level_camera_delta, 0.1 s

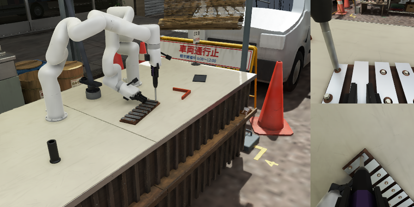R -20 553 1685, 1 100 -1, 36 -1 -93, 28. L -102 715 1672, 85 37 -38, -40 0 -91, 13. Camera 757, -1 41 91, 100 3 0

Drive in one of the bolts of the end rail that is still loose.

R499499498500500500472 L500508502501501502501
